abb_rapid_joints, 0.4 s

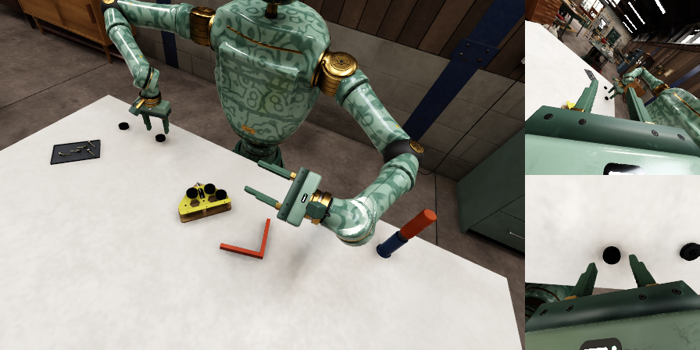R joints 105 76 -123 138 -136 84 21, 324 -307 60, 0 0 -100, 33 -94 1, 58. L joints 77 59 -65 84 -36 80 -80, 540 206 321, 1 -100 0, -87 -1 50, 50. Torso joints 262. Base. Camera 852 313 711, -63 -19 -75, -44 89 14
T_ROB_R: MoveAbsJ [105.3,76.2,-122.7,138.3,-135.7,84.0,21.4], vmax, fine, tool0;
T_ROB_R: g_MoveTo 58.0;
T_ROB_L: MoveAbsJ [76.8,58.7,-65.3,83.5,-36.4,80.4,-80.4], vmax, fine, tool0;
T_ROB_L: g_MoveTo 50.0;
Set_torso [262.2];
Set_base [0.0,0.0,0.0];

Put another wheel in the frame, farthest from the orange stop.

T_ROB_R: MoveAbsJ [99.5,73.1,-124.7,134.9,-139.4,77.7,26.2], vmax, fine, tool0;
T_ROB_L: MoveAbsJ [76.7,58.7,-65.3,83.5,-36.4,80.4,-80.5], vmax, fine, tool0;
Set_base [0.0,-0.1,0.0];
